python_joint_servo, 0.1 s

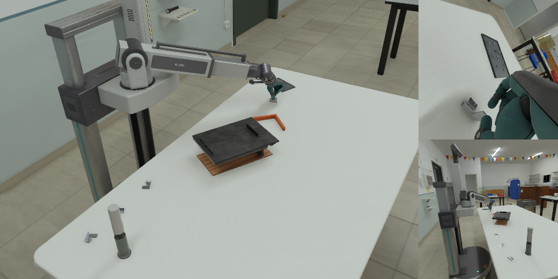R joints -50 73 167 31 -43 -75, 458 594 32, 25 6 -97, -23 97 0, 1, tips 18 33 104, 19 63 105, 7 36 87, -9 31 79, -18 32 71. Torso joints 675. Base. Camera 1295 -1161 1103, -49 66 -57, 82 57 -4
arm.servo_j([-0.876, 1.281, 0.167, 0.538, -0.758, -1.314])
arm.gripper.move(0.001)
arm.move_thumb(0.018, 0.033, 0.104)
arm.move_index(0.019, 0.063, 0.105)
arm.move_middle(0.007, 0.036, 0.087)
arm.move_ring(-0.009, 0.031, 0.079)
arm.move_little(-0.018, 0.032, 0.071)
torso.move(0.675)
base.move(0.000, 0.000, 0.000)

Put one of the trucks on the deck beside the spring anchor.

arm.servo_j([-0.874, 1.265, 0.173, 0.548, -0.743, -1.329])
arm.move_thumb(0.018, 0.034, 0.104)
arm.move_index(0.019, 0.063, 0.104)
arm.move_ring(-0.008, 0.031, 0.078)
